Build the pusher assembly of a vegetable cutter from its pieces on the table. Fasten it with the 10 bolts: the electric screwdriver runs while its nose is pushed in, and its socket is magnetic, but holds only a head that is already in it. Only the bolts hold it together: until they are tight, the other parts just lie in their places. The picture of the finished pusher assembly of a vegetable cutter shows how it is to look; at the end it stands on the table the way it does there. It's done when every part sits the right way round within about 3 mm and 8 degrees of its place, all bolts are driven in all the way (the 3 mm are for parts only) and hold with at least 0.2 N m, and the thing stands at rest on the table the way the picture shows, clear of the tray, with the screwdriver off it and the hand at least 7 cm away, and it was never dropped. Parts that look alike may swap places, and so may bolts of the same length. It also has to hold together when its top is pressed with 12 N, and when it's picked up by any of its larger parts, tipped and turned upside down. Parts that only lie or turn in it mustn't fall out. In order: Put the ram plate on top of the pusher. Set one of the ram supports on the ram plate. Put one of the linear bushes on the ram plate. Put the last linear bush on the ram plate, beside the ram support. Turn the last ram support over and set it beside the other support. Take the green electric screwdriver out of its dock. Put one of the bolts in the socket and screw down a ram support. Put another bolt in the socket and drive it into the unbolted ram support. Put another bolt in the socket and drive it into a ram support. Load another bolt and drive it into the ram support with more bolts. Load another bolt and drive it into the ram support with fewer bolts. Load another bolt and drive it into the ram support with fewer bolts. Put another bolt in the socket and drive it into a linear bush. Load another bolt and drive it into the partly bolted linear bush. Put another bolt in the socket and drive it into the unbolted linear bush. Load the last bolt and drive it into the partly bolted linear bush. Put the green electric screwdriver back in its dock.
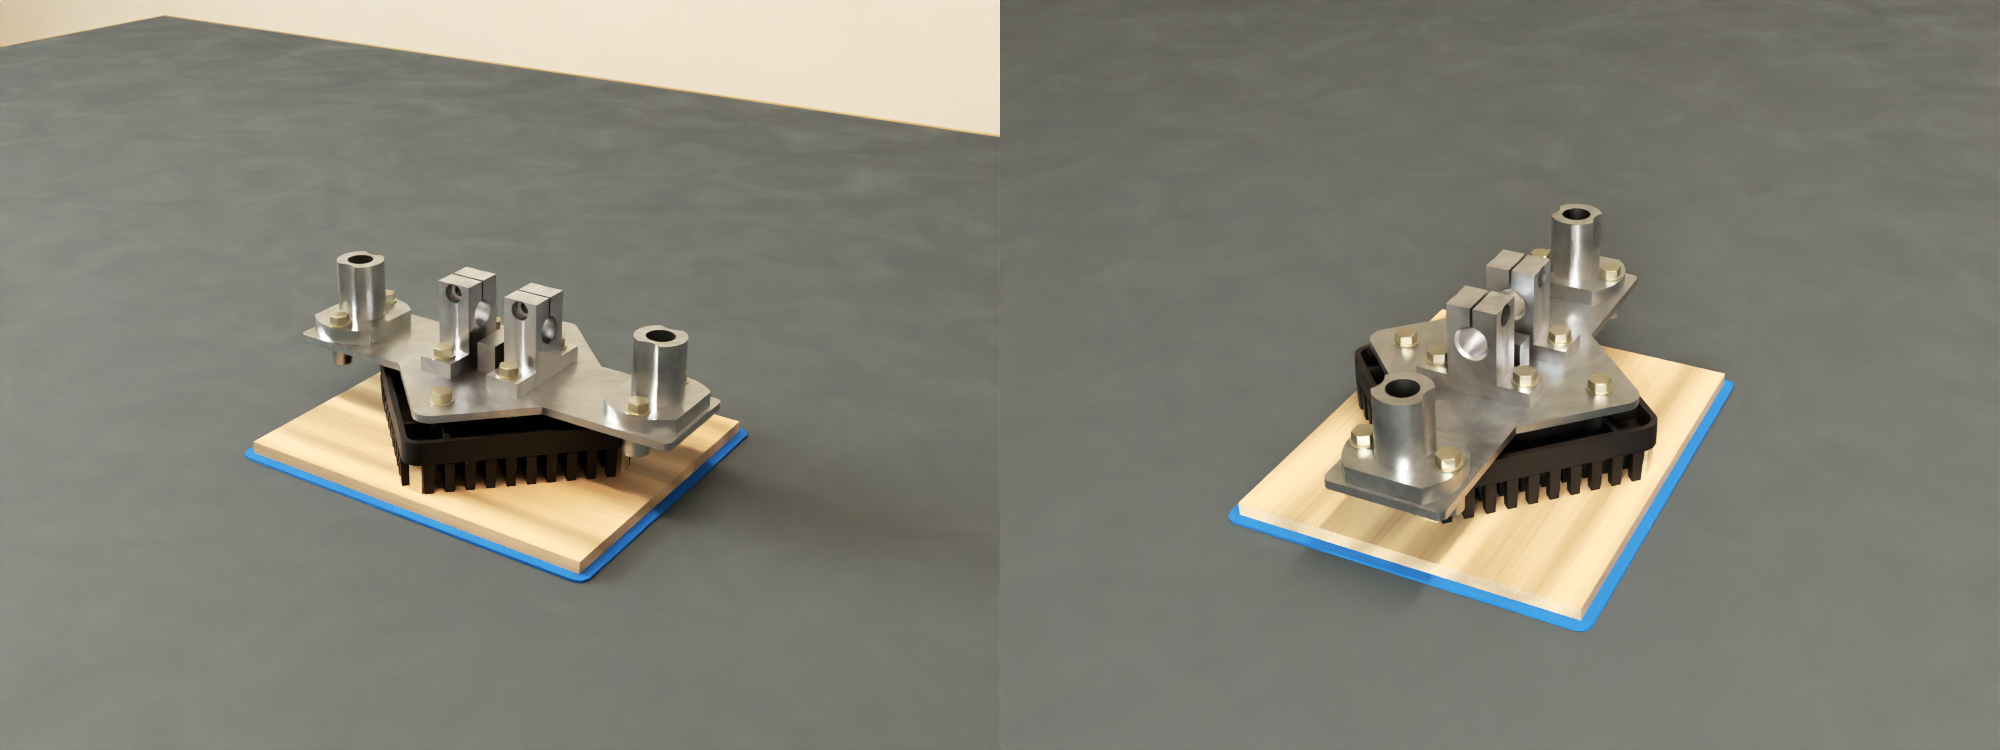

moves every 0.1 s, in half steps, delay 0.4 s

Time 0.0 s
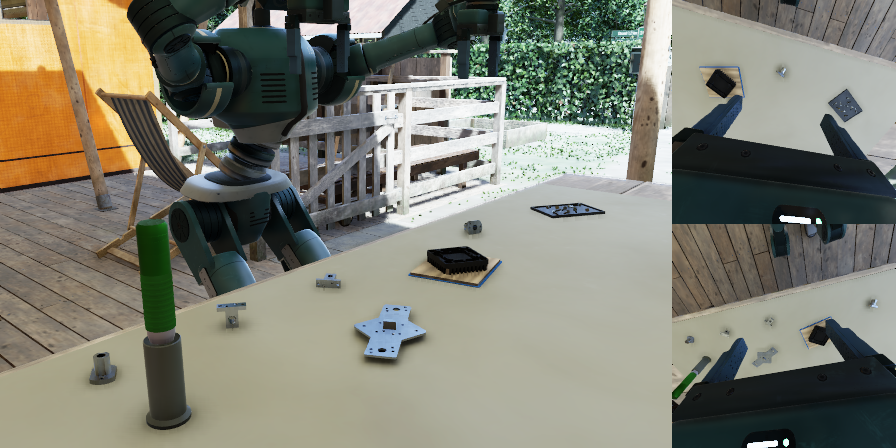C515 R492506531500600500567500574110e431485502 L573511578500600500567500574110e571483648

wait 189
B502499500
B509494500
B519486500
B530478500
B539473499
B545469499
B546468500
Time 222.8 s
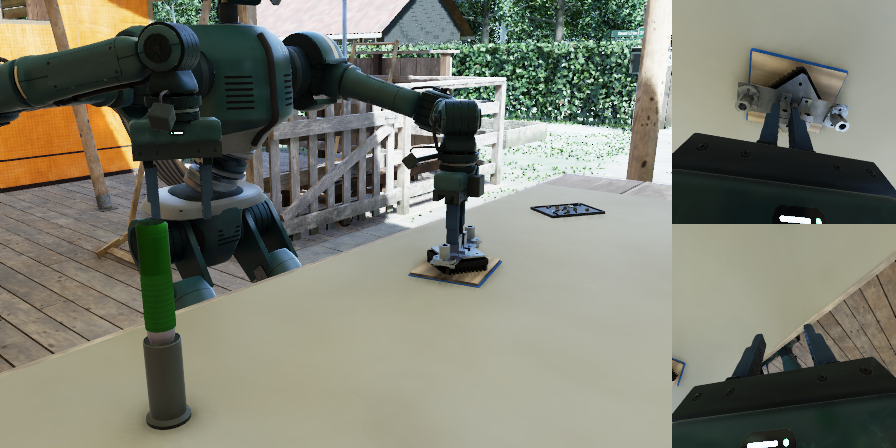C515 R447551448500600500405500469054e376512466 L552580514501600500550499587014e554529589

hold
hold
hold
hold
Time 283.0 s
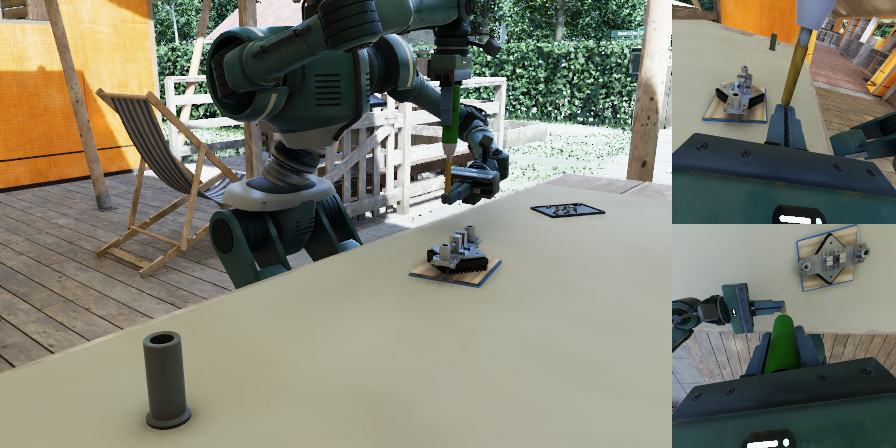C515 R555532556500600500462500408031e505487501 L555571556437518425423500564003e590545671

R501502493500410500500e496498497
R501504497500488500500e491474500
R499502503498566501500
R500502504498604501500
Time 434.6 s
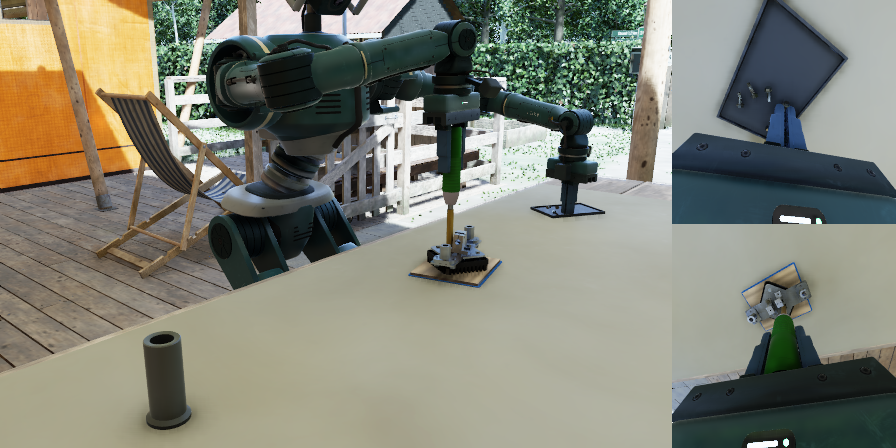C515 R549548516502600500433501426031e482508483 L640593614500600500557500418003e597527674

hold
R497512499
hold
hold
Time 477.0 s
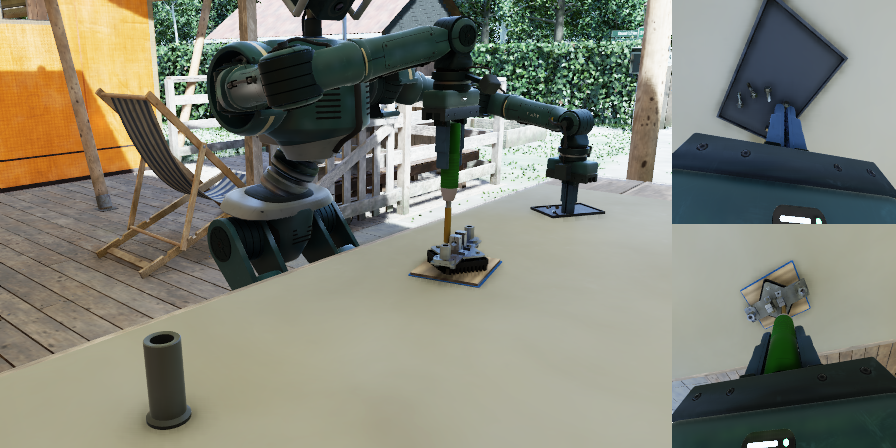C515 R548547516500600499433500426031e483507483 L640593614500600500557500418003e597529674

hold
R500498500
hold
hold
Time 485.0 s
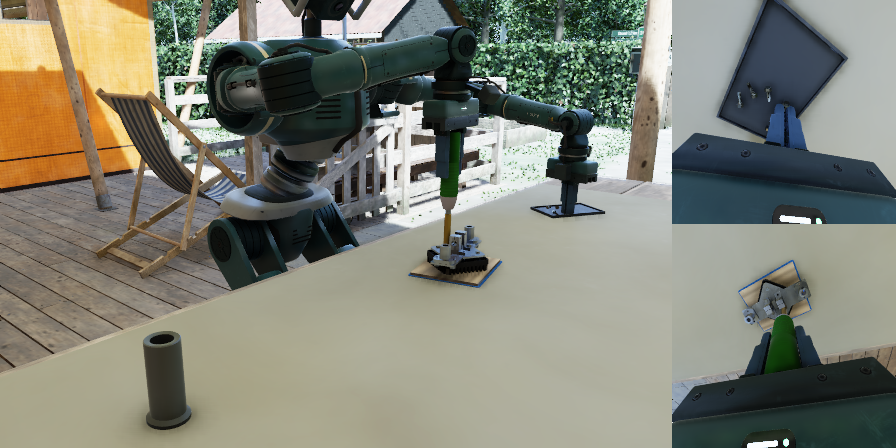C515 R548550516500600500433500426031e482509483 L640593614500600500557500418003e597529674

hold
hold
hold
R500514500
hold
hold
hold
hold
Re505540502
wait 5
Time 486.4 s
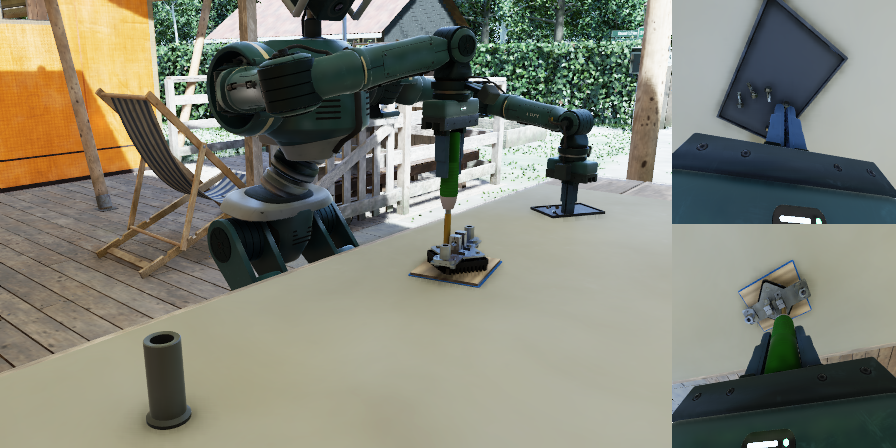C515 R548550516501600499433500426031e483511483 L640593614500600500557500418003e597530674

hold
hold
hold
hold
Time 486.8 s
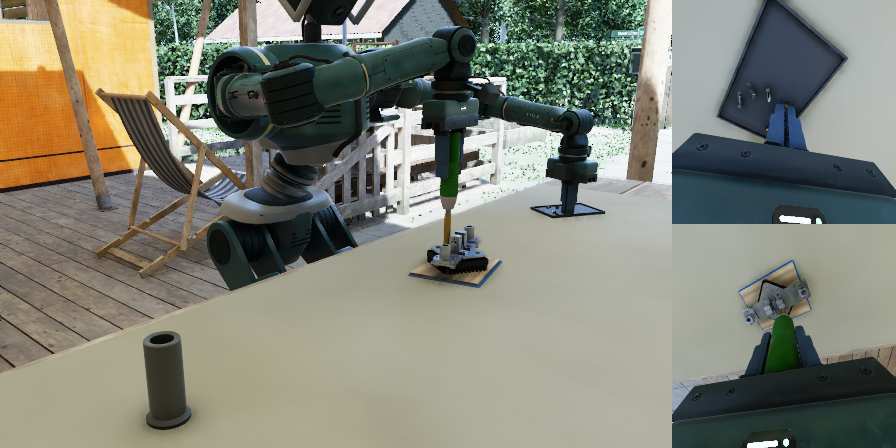C515 R548550516500600499433500426031e483513483 L640593614500600500557500418003e597531674

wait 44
R499510498 L502496499
R499506498e496492500 L499488498500502500500
R499498498e496480500 L491476491497510504500e499494503
R500488500 L478464484492520506500
R500476500e496464502 L461456473485536510500
R499462498e496452505 L443458464478552514500
R500442500 L432460454471564513500
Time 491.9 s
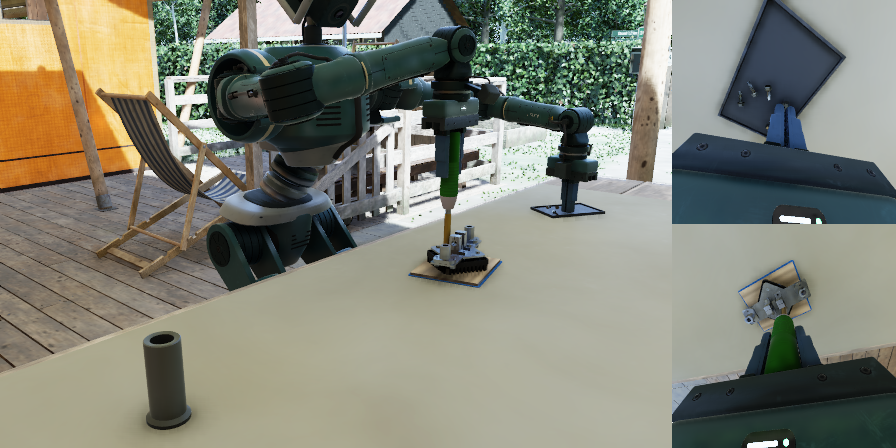C515 R548550516500600500433500426031e483512483 L640592614500600500556500417003e597531675

R501438502e501452511 L426466448463570512500
R502442513e503446514 L420476449460572509500
R503450528 L418480450456572507500
R507466548 L419484447452570502500
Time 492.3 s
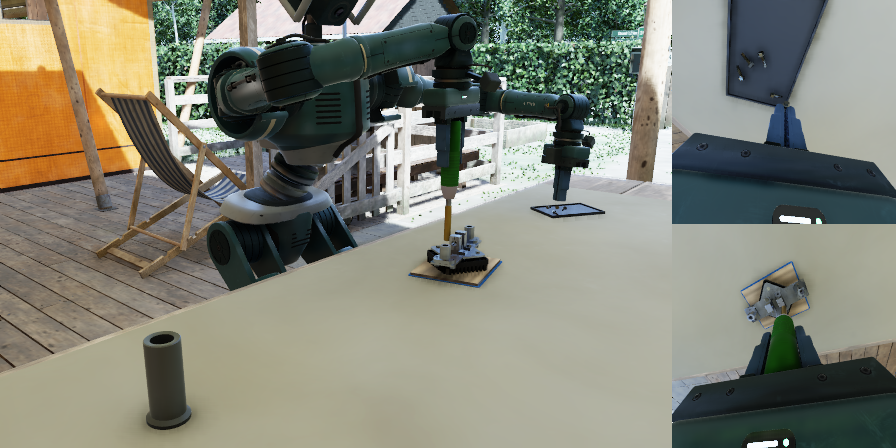C515 R548544516500600499433500426031e482506483 L631583607490599489529492405003e596528676

R510482563 L420488444447570498500
R510490576 L419488443445568494500
R510494585 L419488443442564492500
R512496588 L419490443439560486500
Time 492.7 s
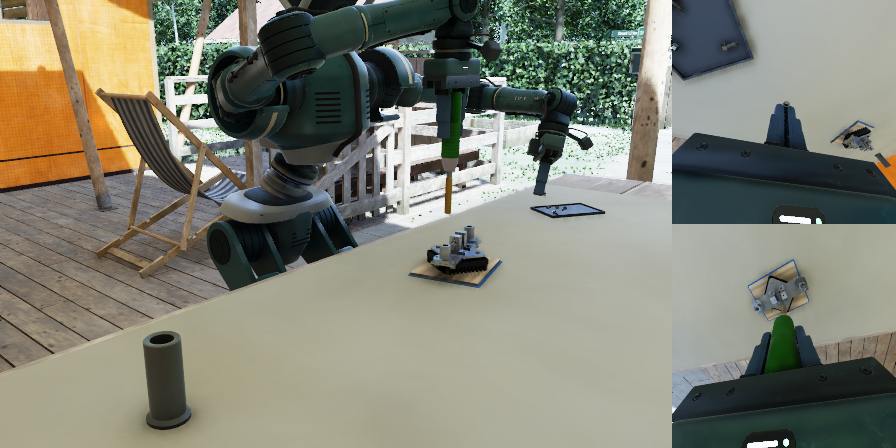C515 R549533520501600499433500426031e483496486 L614577596474591469479464409003e594527680

R515496587 L422492444435558484500
R512494577499500498500 L424494444434554480500
R509494565 L424496444433550478500
R506496546 L423496445432544477500
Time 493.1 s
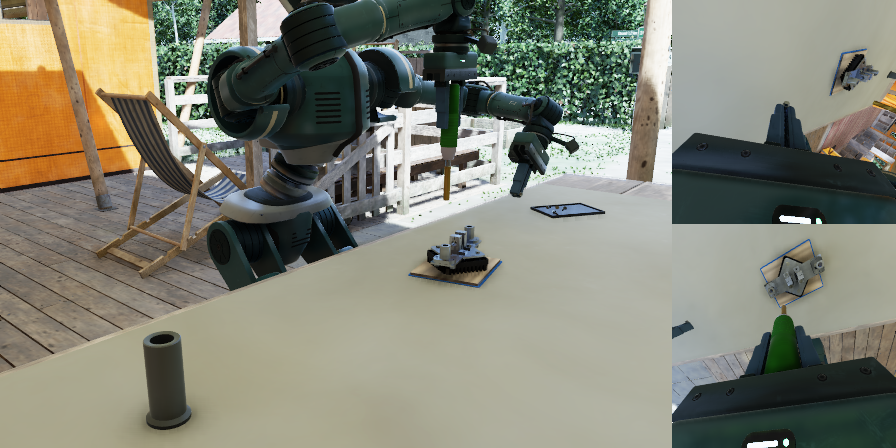C515 R551531536500600499433500426031e491492491 L597575584458577451441436451003e593529681

R504498529 L425496446430540473500
R502498513 L426494448427534472500
L426490452426530470500
R500498500 L432490459432524472500e484558481
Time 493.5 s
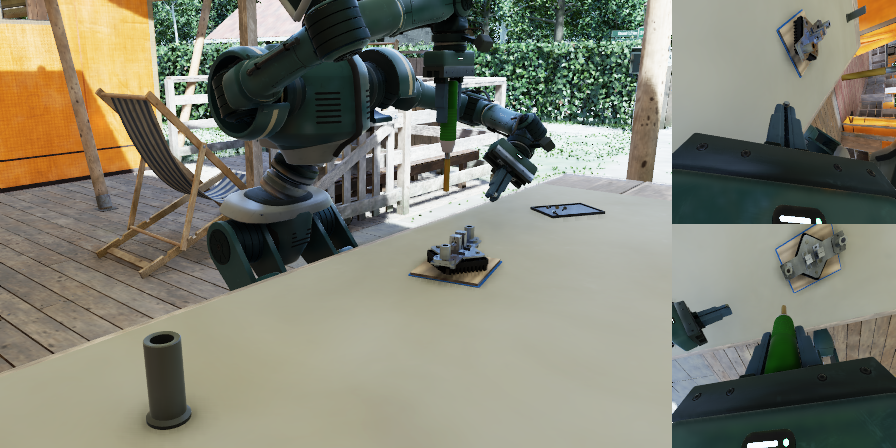C515 R553530552501600499433500426031e500489499 L580574572446556437423437510003e593535680

L439492464442518474500
L454494472456512480500
L470496482470506486500
L486500491486502494500
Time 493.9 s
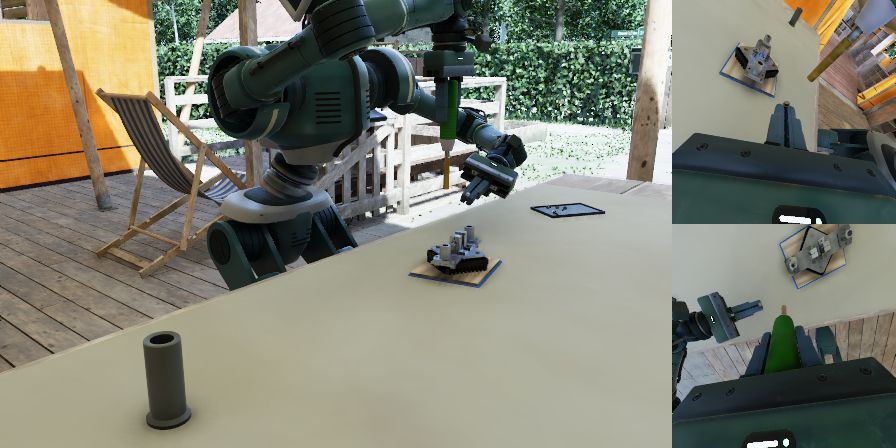C515 R554530554501600499433500426031e502489501 L564572561439532428421472554003e590547676

hold
L500500500
hold
hold
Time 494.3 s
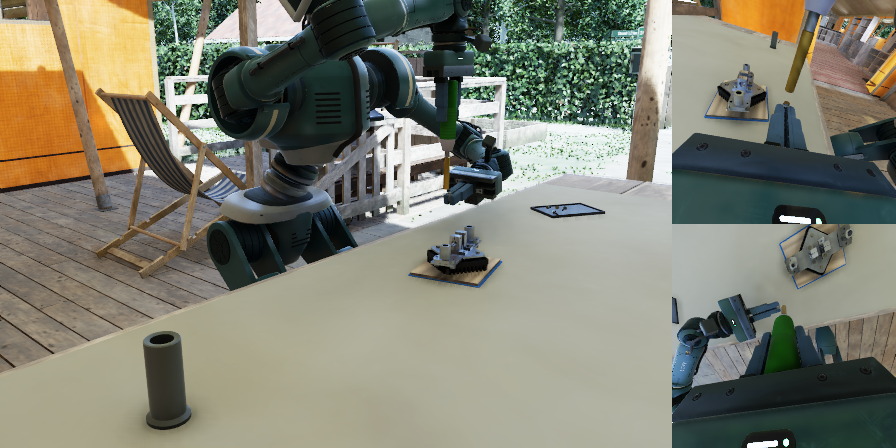C515 R554530554501600499433500426031e502489502 L556571556437519425423499564003e587557672

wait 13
R502500504
R506500508
R507502510
R507502510
R504504507
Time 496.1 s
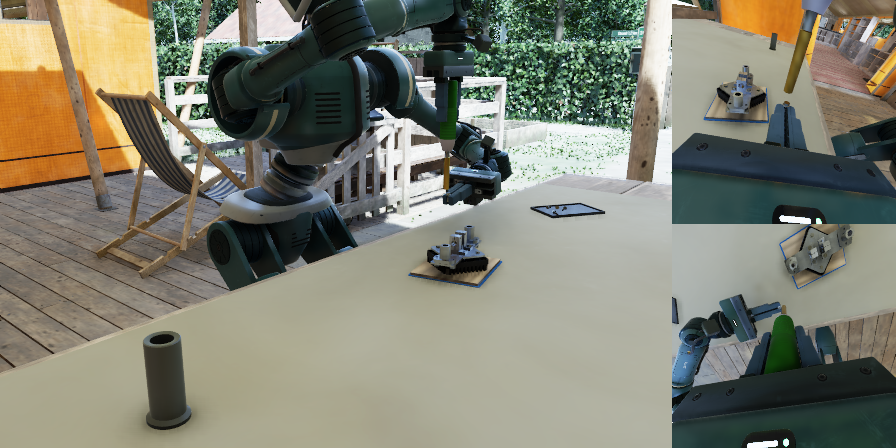C515 R554530554501600499433500426031e502489501 L556571556437519425423499564003e587557672

R503504505
R502506504
R503506501
R500504500
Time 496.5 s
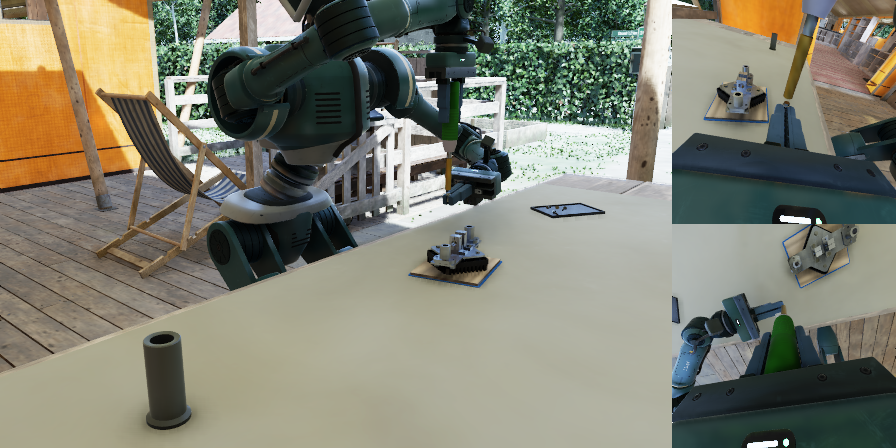C515 R555531556501600499433500426031e503489503 L556571556437519425423499564003e587557672

R499502498500494500500
R499500498500460500500 L500498500
R500500496500418500500
R498500496500396500500
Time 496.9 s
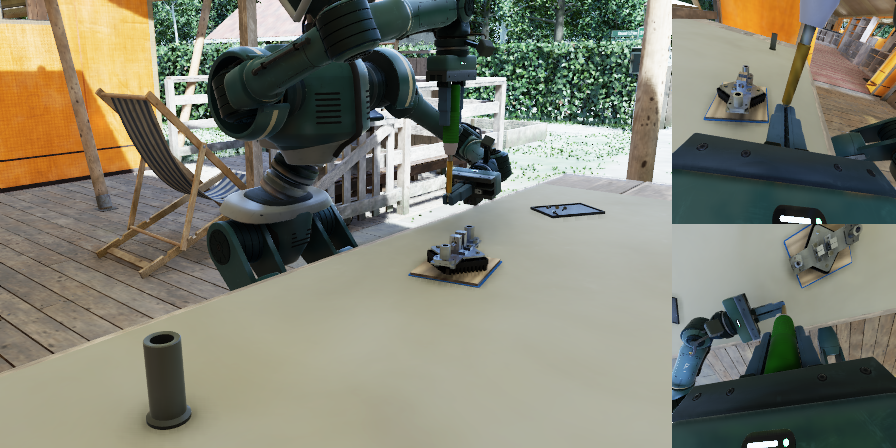C515 R556533557501600499433500426031e504490503 L556571556437519425423499564003e587557672

R499500498500392500500e503514496
R499500498498392501500e496494497
R498500496498400501500
R496502497500470500500
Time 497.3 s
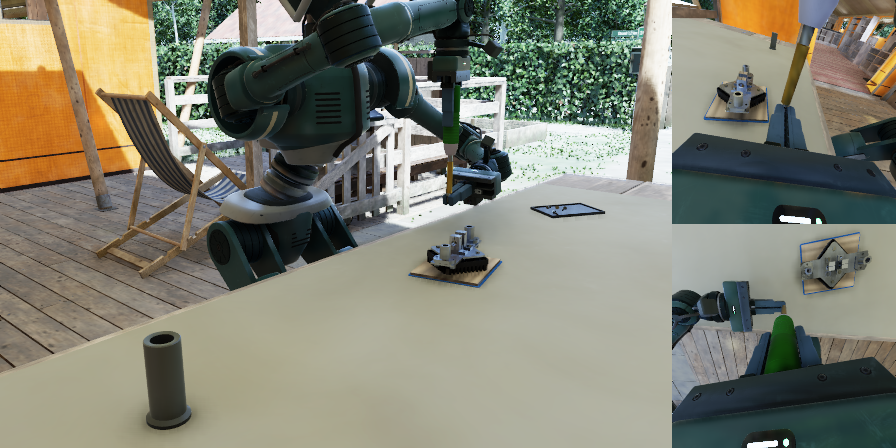C515 R556533556502600500467500406031e504492502 L556571556437519425423499564003e587557672

R497504499500554500500
R498500501500600500500e490472507
R499498503498608501500
R502500504498608501500
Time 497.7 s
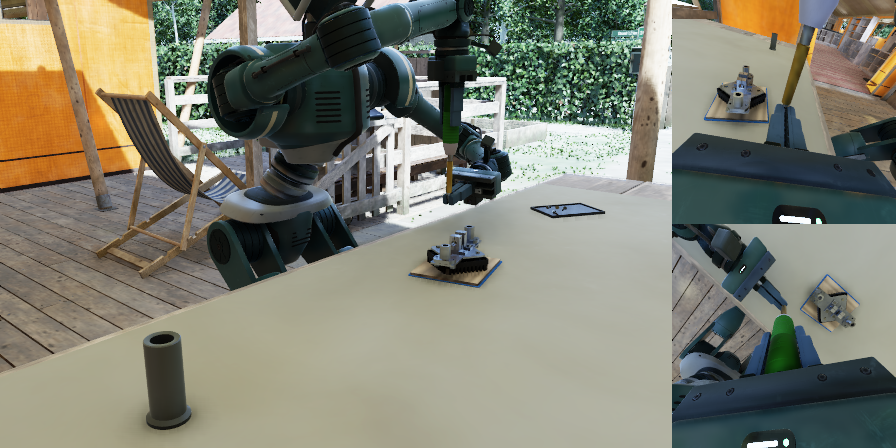C515 R555533556501600500537500407031e504493502 L556571555437519425423499564003e587557672

R502500504498604501500
R500500504498570501500
R499500503498528501500
hold
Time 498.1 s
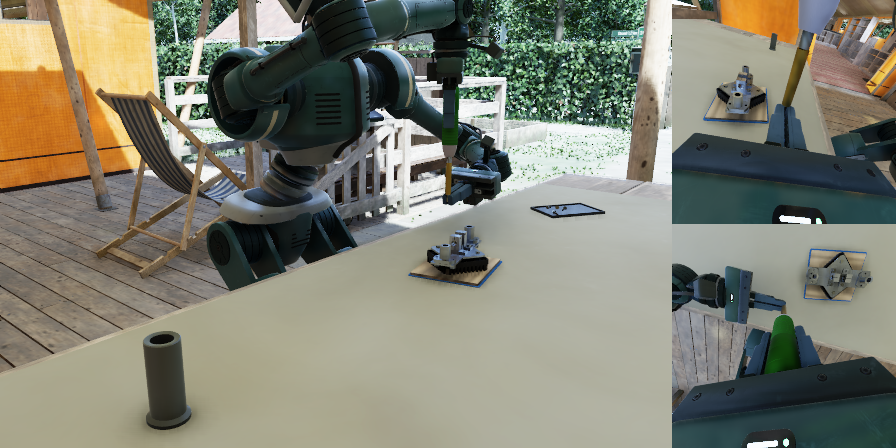C515 R555533556501600500469500405031e503489502 L556571555437519425423499564002e587558672

R499500498500500500500
hold
hold
hold
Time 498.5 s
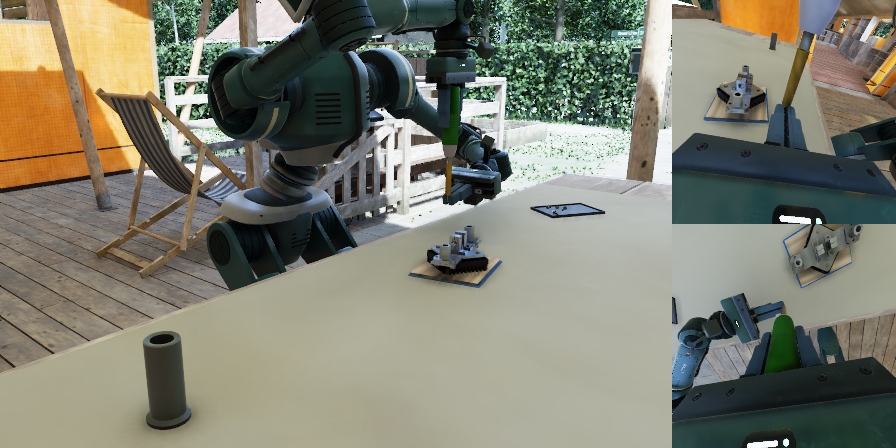C515 R555533557501600498433499426031e502485504 L556571556437519425424499564003e587558672

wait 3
L500500500500500500515
L500500500500500500508
hold
hold
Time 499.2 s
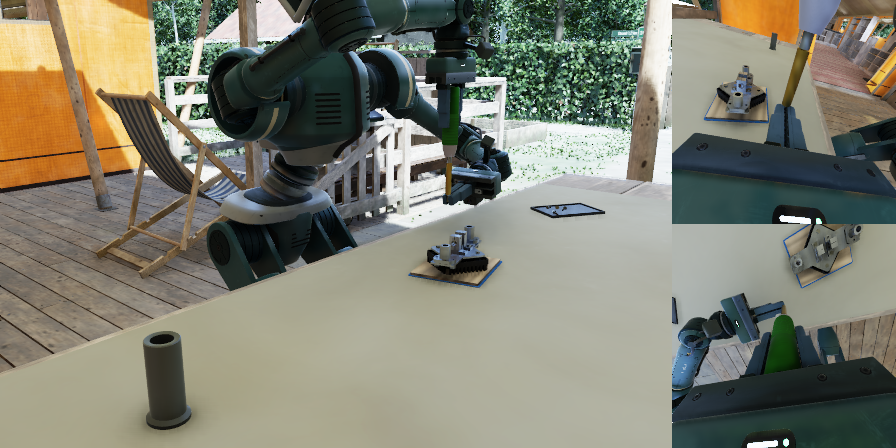C515 R555533556501600499433500426031e502486504 L556571555437519425423499564003e587558672

R501496502 L501500502
R500494500 L503500505
R499492498 L508500512
R498492487 L521502523504500498500
R500492473 L533504535511500495503
